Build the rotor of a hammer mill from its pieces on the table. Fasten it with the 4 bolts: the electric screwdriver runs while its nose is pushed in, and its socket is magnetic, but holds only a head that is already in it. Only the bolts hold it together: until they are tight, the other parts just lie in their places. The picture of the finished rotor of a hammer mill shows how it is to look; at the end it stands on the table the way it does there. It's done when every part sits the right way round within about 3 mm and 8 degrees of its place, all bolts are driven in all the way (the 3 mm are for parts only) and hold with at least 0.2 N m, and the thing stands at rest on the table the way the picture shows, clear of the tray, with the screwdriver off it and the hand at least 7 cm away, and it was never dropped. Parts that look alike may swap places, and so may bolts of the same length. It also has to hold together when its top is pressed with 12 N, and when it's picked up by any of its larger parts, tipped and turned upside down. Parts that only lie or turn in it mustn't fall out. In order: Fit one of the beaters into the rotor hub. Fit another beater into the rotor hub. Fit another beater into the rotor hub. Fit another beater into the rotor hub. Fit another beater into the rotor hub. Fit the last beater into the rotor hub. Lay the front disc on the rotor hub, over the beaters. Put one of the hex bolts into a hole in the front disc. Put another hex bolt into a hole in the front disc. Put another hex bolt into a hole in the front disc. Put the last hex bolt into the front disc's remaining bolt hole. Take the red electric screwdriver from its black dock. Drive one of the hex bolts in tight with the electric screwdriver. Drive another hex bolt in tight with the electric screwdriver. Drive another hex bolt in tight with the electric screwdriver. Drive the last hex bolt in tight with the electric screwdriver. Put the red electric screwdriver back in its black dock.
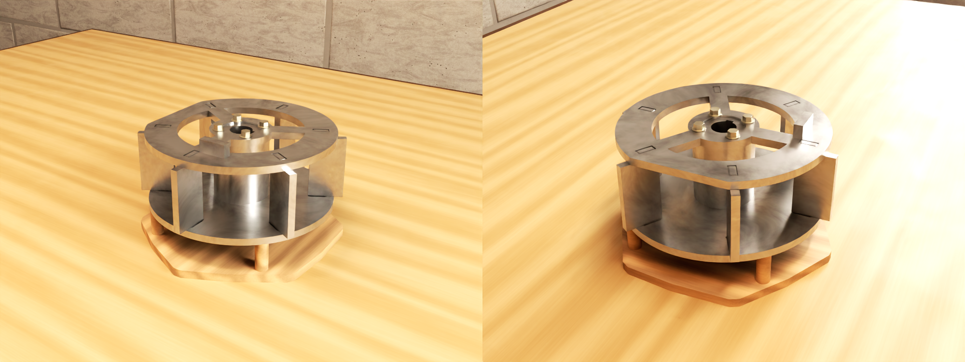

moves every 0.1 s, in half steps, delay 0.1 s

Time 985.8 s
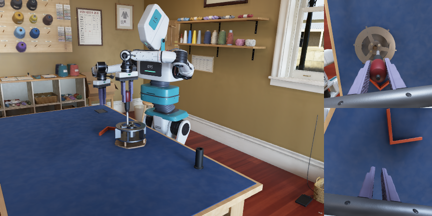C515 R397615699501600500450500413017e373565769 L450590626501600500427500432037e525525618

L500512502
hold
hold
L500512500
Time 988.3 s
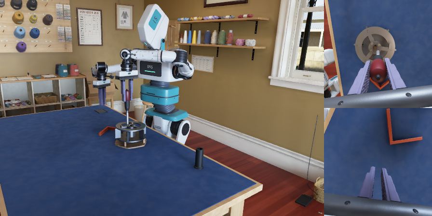C515 R397615699501600500450500413017e373565769 L450587626501600500427501432037e525523618

L519480509
L534492514
L532500516e527492498
L520502512
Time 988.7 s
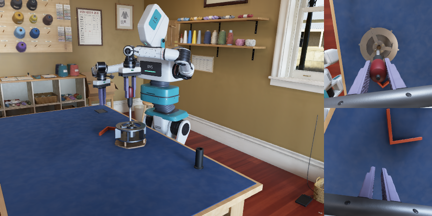C515 R397615699501600500450500413017e373565769 L456584629500600500427500432037e530522618

hold
hold
L500498500
hold
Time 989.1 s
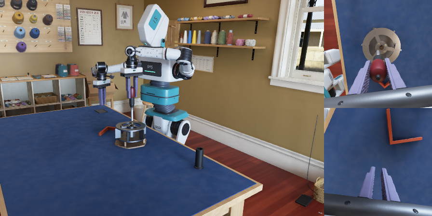C515 R397615699501600500450500413017e373565769 L457585629501600500427500432037e531522618

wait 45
L500502502
L502506502
L502508502
L500508502
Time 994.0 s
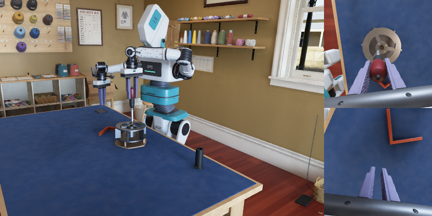C515 R397615699501600500450500413017e373565769 L457586630501600500427500432037e531522618

L500508500
L500506500
L500506500
L500506500
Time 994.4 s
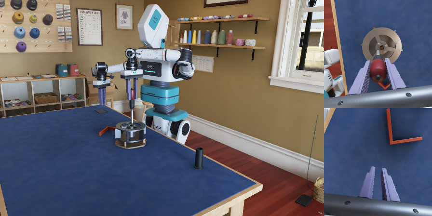C515 R397615699501600500450500413017e373565769 L457588630501600500427500432037e531523618

L500510500
L500512500
L500512500
L500514500
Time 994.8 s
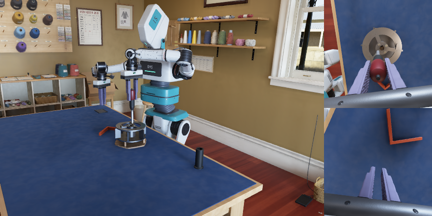C515 R397615699501600500450500413017e373565769 L457589630501600500427501432037e531523617

L500516500
L498516500
hold
L500516500
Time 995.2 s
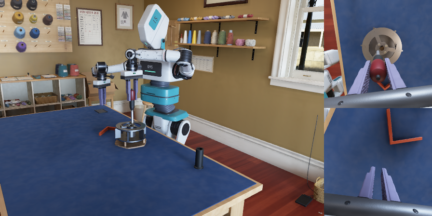C515 R397615699501600500450500413017e373565769 L457589630501600499427500432037e531523617

hold
L500516500
hold
L500516500
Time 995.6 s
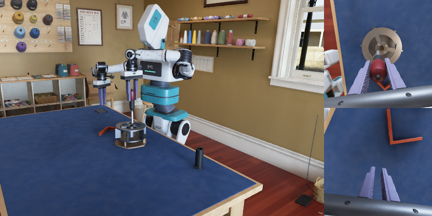C515 R397615699501600500450500413017e373565769 L457589630501600499427500432037e531524617

L500516498
hold
L502516498
L502516500
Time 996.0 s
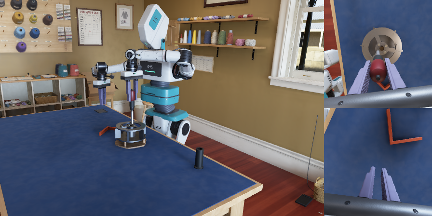C515 R397615699501600500450500413017e373565769 L457589630501600500427500432037e531524617

hold
L500516500
L500516500
L502516500
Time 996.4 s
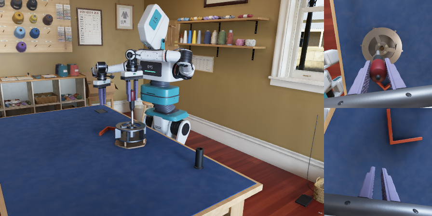C515 R397615699501600500450500413017e373565769 L457590630501600499427500432037e531524617

L502516500
L500518500
hold
hold
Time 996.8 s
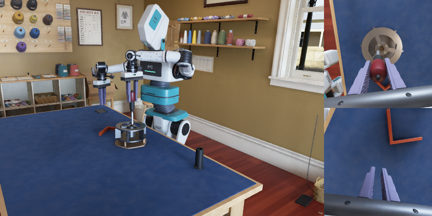C515 R397615699501600500450500413017e373565769 L457591630501600500427500432037e531524617

hold
L502512500
hold
L500512500
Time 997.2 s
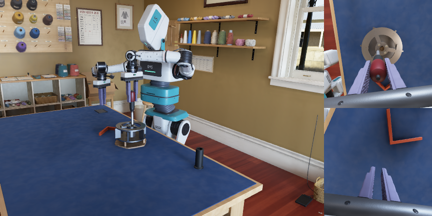C515 R397615699501600500450500413017e373565769 L457591630500600499427500432037e531524617

hold
hold
hold
L500512502
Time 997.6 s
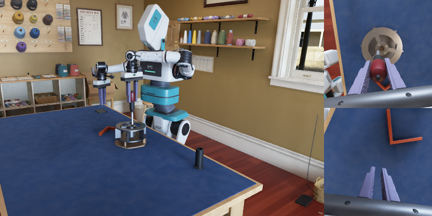C515 R397615699501600500450500413017e373565769 L457591630501600500427500432037e531525617

hold
L500514500
L500512500
hold
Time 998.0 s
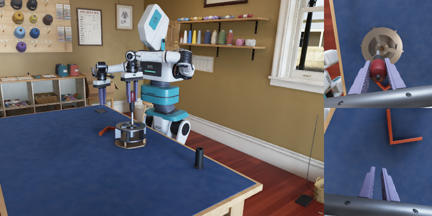C515 R397615699501600500450500413017e373565769 L457591630501600499427500432036e531525617

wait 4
L500504502
L500496502
L500484500
L500474500
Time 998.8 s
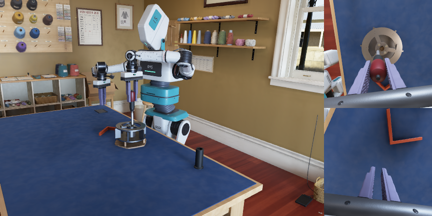C515 R397615699501600500450500413017e373565769 L457590630501600499427500432036e531524617

L499464496
L496470487
L489484468
L486494453
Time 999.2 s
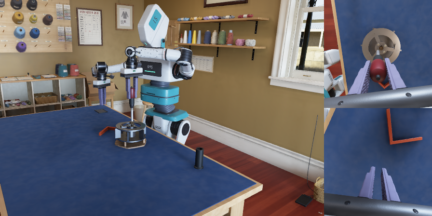C515 R397615699501600500450500413017e373565769 L456584627501600500427500432036e530523618

L487500457e491500503
L491502472
L496500487
hold
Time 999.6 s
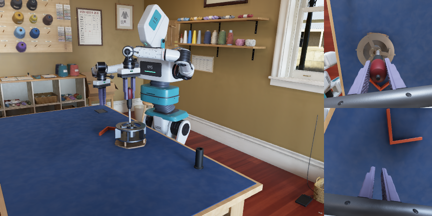C515 R397615699501600500450500413017e373566769 L454585620501600500427501432036e528523618

hold
hold
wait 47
L498502502
L496506501
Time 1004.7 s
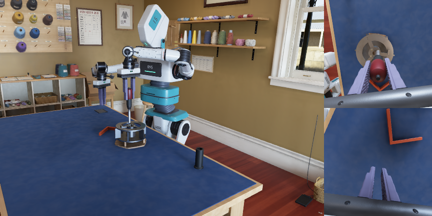C515 R397615699501600500450500413017e373566769 L454585619501600500427500432036e528523618

L498508500
L500508500
L500508500
L500506502
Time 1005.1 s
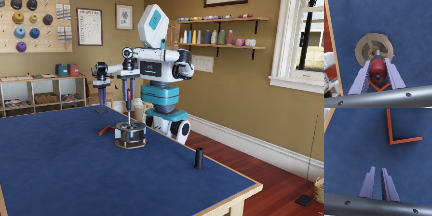C515 R397615699501600500450500413017e373566769 L453587619501600500427500432036e528524618

L500506502
L500506500
L500510500
L500512500
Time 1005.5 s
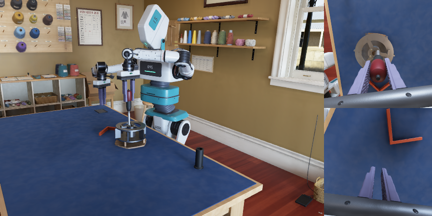C515 R397615699501600500450500413017e373566769 L453588620501600500427500432036e528525617

L502512500
L502514498
L500516498
L498516500
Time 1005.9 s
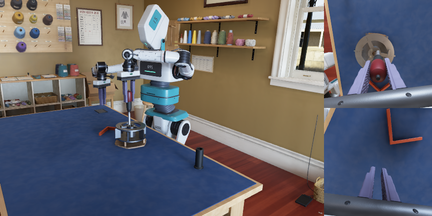C515 R397615699501600500450500413017e373566769 L454589619501600499427500432036e528525617

hold
L500510500
hold
L500510500
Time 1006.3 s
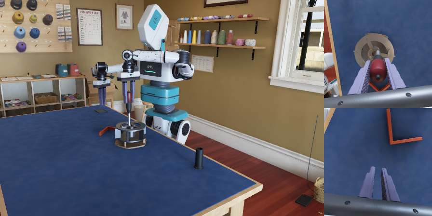C515 R397615699501600500450500413017e373566769 L454590619501600499427500432036e528525617

L500510500
hold
L500510500
L500512500
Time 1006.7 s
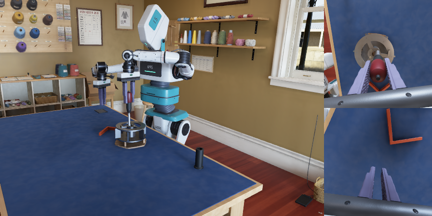C515 R397615699501600500450500413017e373566769 L454590619501600499427500432036e528526617

hold
hold
hold
L500512500
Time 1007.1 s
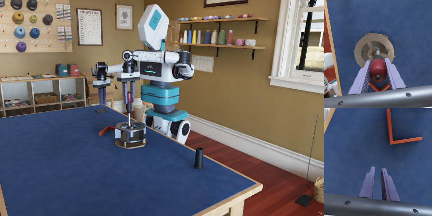C515 R397615699501600500450500413017e373566769 L454590619501600499427500432036e528526617

hold
hold
hold
L500512500
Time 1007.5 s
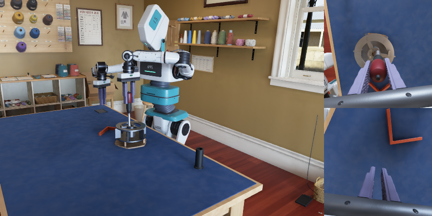C515 R397615699501600500450500413017e373566769 L454591619501600499427500432036e528526617

hold
hold
L500512500
hold
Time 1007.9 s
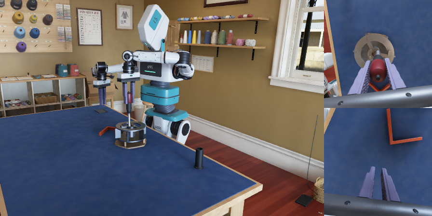C515 R397615699501600500450500413017e373566769 L454591619501600500427500432036e528526617

hold
hold
hold
L502512502
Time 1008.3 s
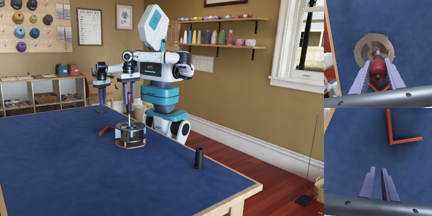C515 R397615699501600500450500413017e373566769 L454591619501600500427500432036e528526617

hold
hold
hold
hold
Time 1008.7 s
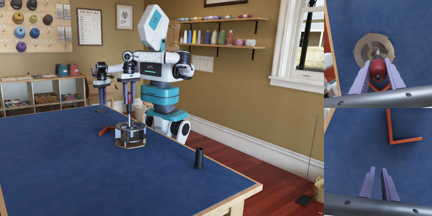C515 R397615699501600500450500413017e373566769 L454591620500600499427500432036e529526617

hold
hold
hold
hold
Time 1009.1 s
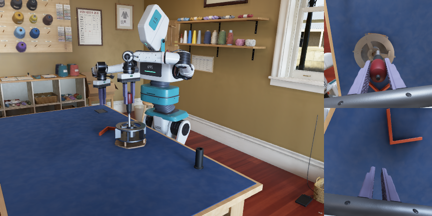C515 R397615699501600500450500413017e373566769 L454591619500600499427500432036e529526617

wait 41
L500506500
L500498500
L500488502
L502478500
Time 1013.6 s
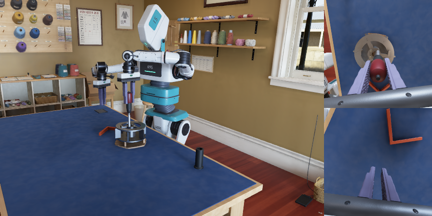C515 R397615699501600500450500413017e373566769 L454590619501600499427500432036e528526617

L504466499
L514462490
L526466480
L544468467e541486499
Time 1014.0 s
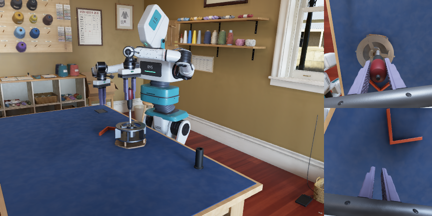C515 R397615699501600500450500413017e373566769 L457583617501600500427500432036e531524617

L562468456
L574468448
L576470444
L578472444
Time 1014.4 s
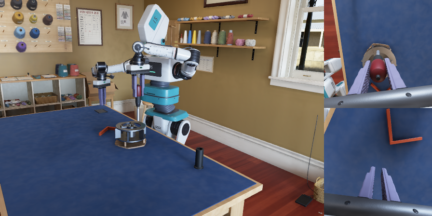C515 R397615699501600500450500413017e373565769 L470577608500600500427500432036e542523617

L580474445e560502504
L581480443
L581488441
L581494439
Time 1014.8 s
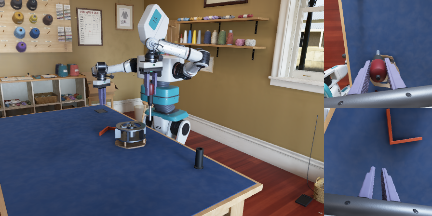C515 R397615699501600500450500413017e373565769 L490573593500600500427500432036e558526617

L581498439
L581500441e541512509
L579498440
L579498440
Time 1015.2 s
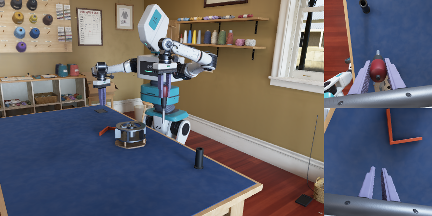C515 R397615699501600500450500413017e373566769 L508573580500600501427501432036e567529619

L579502438
L581510441
L581516443e521508506
L579522442
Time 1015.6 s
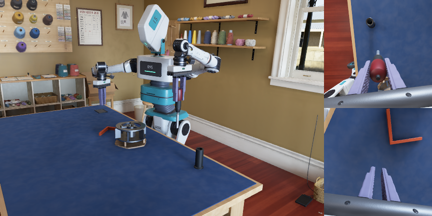C515 R397615699501600500450500413017e373565769 L526575567500600501427501432036e573532620

L577524440
L573528439
L571530443
L558530455
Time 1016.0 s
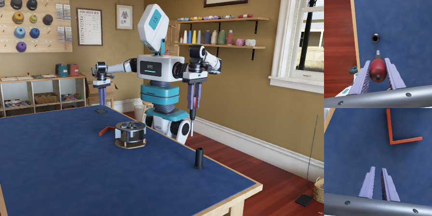C515 R397615699501600500450500413017e373565769 L543581554500600501427501432036e573534620

L540530466
L522526479
L508520491
L502510498
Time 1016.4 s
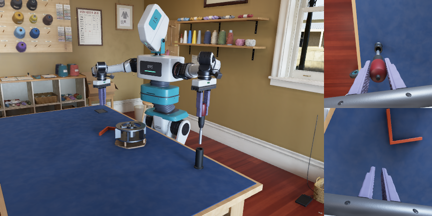C515 R397615699501600500450500413017e373565769 L550588549500600500427501432036e572536619

L500502500
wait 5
L500498500
hold
hold
hold
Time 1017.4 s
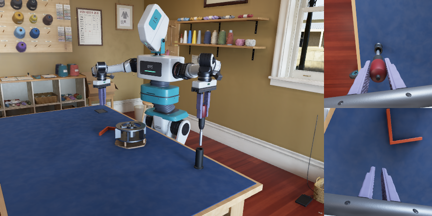C515 R397615699501600500450500413017e373565769 L550588549500600500427500432036e572537619

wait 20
L500500500
L498506500
L498514500
L498524500e506502503
L500532498
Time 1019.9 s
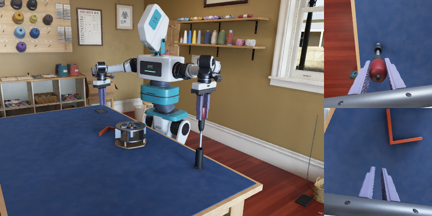C515 R397615699501600500450500413017e373565769 L549592549501600500427501432036e572537619

L500538500
L498544502
L498548502
L500550502
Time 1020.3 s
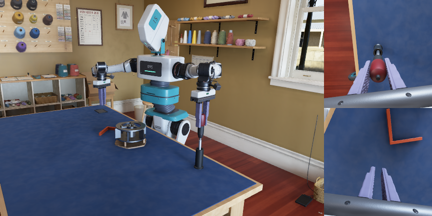C515 R397615699501600500450500413017e373565769 L549602549501600500427501432036e574541619

L500552502
L500552500
L500544498
L500532498
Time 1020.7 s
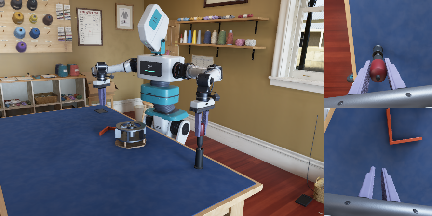C515 R397615699501600500450500413017e373565769 L549614549500600500427500432036e575545619

L500518500
L498508500
hold
hold
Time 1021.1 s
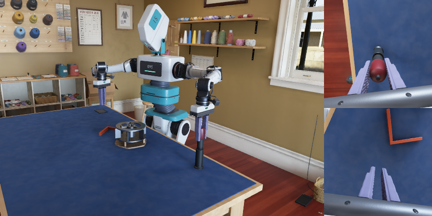C515 R397615699501600500450500413017e373565769 L549616549501600500427501432036e575546619

hold
hold
hold
L496502499500500502530
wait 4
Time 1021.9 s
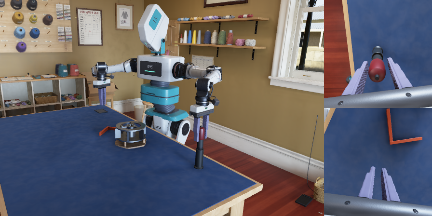C515 R397615699501600500450500413017e373565769 L549617548501600500427501432067e574546619

hold
L502498500
L502490500
L502476500
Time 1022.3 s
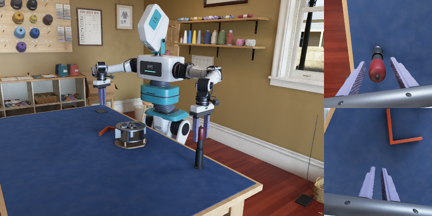C515 R397615699501600500450500413017e373565769 L549616548500600500427500432066e575546619

L500458500
L498440500e496476501
L498426500
L500422500
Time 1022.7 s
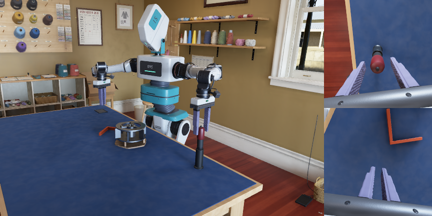C515 R397615699501600500450500413017e373565769 L549606549500600500427500432066e575543619

L500428502
L500440502
L502458500
L502476500
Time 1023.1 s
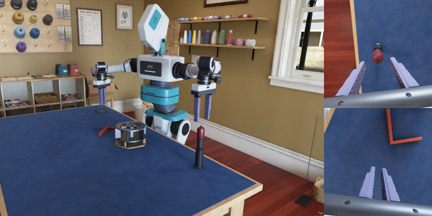C515 R397615699501600500450500413017e373565769 L549590549500600500427500432066e572537619

L502490500
hold
hold
hold
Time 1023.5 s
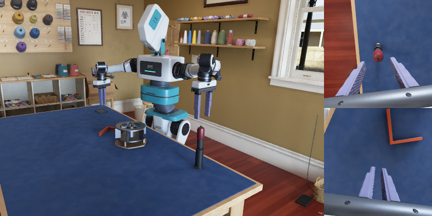C515 R397615699501600500450500413017e373565769 L549589549500600500427500432066e572537619

hold
hold
hold
hold
